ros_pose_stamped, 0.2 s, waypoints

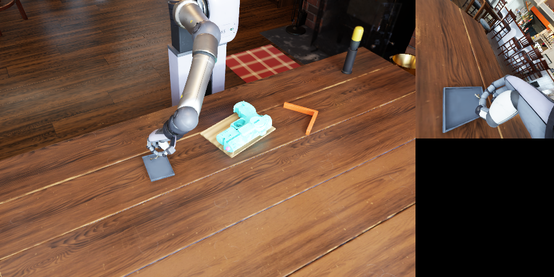R 466 -463 57, 0 0 -100, -85 -53 0, 0, tips 15 34 89, 16 45 91, 6 38 53, -8 37 47. Base. Camera 1269 -761 884, -64 38 -67, 50 86 1
pose: {position: {x: 0.4661, y: -0.4625, z: 0.0566}, orientation: {x: 0.874, y: -0.485, z: 0.000, w: 0.001}}
gripper: {position: 0.0000}
thumb: {thumb_x: 0.0149, thumb_y: 0.0341, thumb_z: 0.0894}
index: {index_x: 0.0162, index_y: 0.0448, index_z: 0.0910}
middle: {middle_x: 0.0056, middle_y: 0.0376, middle_z: 0.0530}
ring: {ring_x: -0.0083, ring_y: 0.0366, ring_z: 0.0473}
base: {forward: 0.0000, left: 0.0000, turn_left: 0.000}

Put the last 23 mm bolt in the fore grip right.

thumb: {thumb_x: 0.0154, thumb_y: 0.0373, thumb_z: 0.0878}
index: {index_x: 0.0163, index_y: 0.0415, index_z: 0.0891}
middle: {middle_x: 0.0056, middle_y: 0.0376, middle_z: 0.0529}
ring: {ring_x: -0.0083, ring_y: 0.0358, ring_z: 0.0479}
base: {forward: 0.0000, left: 0.0002, turn_left: 0.000}
